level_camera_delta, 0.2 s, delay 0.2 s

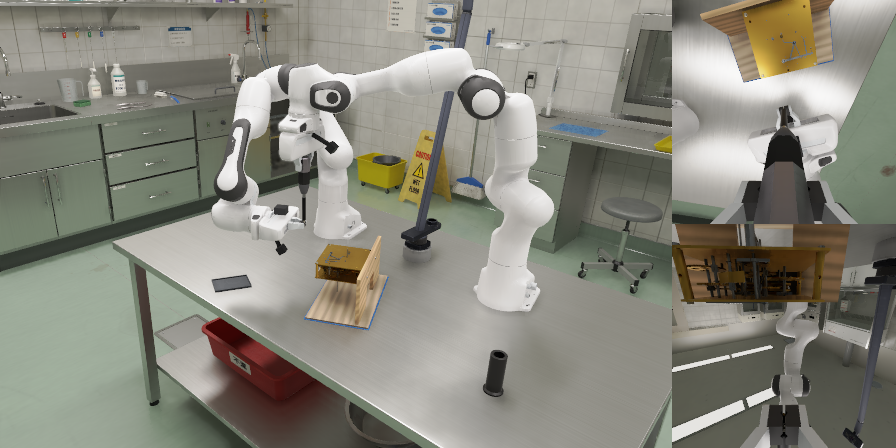R -87 649 1541, 97 -2 -22, 22 1 98, 2. L -82 461 1542, 0 100 0, -47 -1 -88, 33. Camera 858, 1 39 92, 100 -3 0

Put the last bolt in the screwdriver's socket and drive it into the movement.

R499497501504500518499 L500500500500500500468
